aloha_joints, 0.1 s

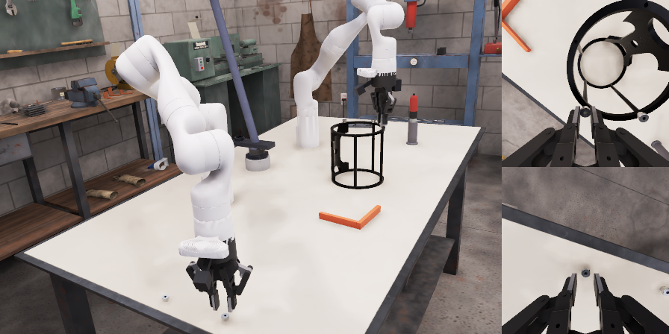R joints -70 60 -40 69 39 63 136, 434 -798 54, 0 0 -100, -95 -32 0, 26. L joints 9 43 -52 74 33 79 75, 488 23 232, 0 0 -100, -71 71 0, 15. Camera 917 -1345 588, -54 77 -34, 83 55 -8
[0.158, 0.743, -0.914, 1.296, 0.578, 1.371, 1.308, 0.18, -1.218, 1.049, -0.700, 1.213, 0.672, 1.106, 2.379, 0.30]

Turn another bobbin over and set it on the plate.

[0.157, 0.746, -0.912, 1.302, 0.579, 1.363, 1.306, 0.10, -1.218, 1.049, -0.700, 1.213, 0.672, 1.107, 2.379, 0.30]
